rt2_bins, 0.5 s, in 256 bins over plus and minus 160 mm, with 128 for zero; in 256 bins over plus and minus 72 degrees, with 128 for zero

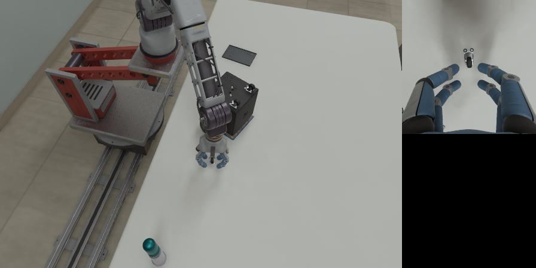R 674 -475 54, 2 -9 -100, 98 20 0, 33, tips 18 -25 146, 18 24 147, -18 25 146, -18 -25 147. Base. Camera 768 -963 1001, -15 52 -84, 96 27 0

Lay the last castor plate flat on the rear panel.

0 129 129 110 128 128 129 205 128 129 128 128 128 128 128 128 128 128 128 128 128 128 128
